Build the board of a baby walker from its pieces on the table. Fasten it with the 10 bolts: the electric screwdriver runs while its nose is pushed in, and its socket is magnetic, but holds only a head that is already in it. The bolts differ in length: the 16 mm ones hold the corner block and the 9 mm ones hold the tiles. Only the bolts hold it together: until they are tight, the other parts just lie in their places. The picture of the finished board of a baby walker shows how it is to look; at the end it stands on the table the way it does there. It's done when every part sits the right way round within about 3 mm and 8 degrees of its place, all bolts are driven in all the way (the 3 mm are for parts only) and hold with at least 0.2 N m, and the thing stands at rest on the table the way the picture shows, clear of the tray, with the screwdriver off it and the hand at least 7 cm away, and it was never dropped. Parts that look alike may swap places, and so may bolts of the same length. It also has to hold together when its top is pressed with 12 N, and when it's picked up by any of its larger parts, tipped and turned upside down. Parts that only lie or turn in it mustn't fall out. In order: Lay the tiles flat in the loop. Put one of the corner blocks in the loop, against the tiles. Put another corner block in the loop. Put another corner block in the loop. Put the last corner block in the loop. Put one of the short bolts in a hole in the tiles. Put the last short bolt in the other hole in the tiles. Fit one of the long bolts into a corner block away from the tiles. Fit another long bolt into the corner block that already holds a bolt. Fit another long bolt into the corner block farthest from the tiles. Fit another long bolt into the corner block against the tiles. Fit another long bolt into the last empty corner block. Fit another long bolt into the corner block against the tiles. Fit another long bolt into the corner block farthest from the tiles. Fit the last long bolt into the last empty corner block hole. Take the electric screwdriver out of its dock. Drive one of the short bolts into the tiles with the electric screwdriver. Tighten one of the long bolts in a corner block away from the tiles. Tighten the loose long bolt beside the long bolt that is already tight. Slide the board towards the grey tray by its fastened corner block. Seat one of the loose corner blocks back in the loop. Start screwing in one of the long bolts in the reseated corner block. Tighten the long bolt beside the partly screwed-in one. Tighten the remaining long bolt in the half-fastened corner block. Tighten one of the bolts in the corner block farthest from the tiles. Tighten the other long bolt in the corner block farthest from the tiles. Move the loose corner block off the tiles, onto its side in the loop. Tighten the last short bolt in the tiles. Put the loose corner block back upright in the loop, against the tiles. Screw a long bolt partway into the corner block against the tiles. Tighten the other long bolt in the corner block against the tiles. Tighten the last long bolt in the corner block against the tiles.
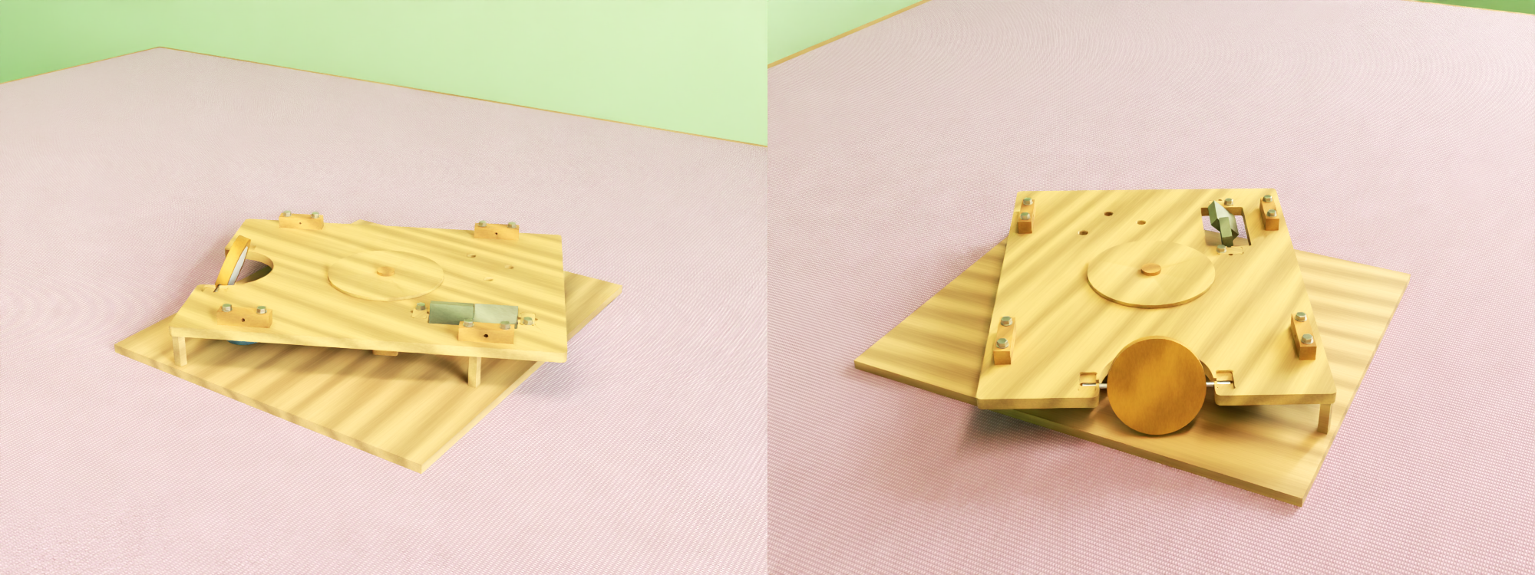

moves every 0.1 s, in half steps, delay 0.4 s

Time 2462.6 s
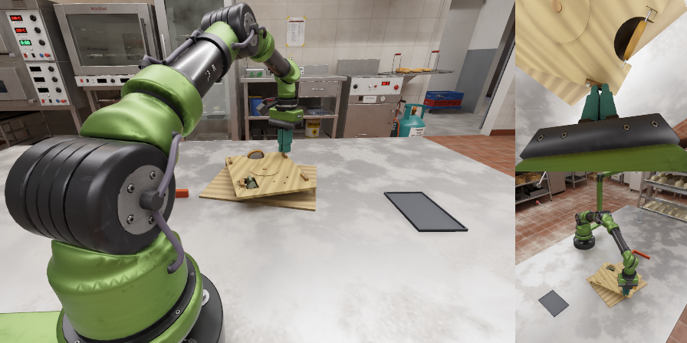C526 R516570425500600500435500576006e485495356

R501500496500568500500
R500500497500550500514
R500500497500528500505
hold
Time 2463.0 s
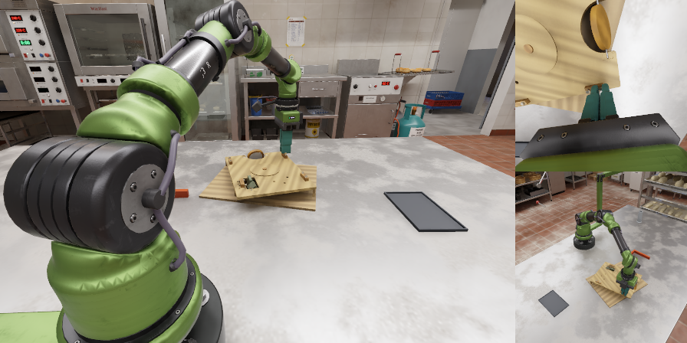C526 R516570424500600500488500599006e482494357

hold
R499502499499500499497
R500502500499488499500
R500500503500470500500
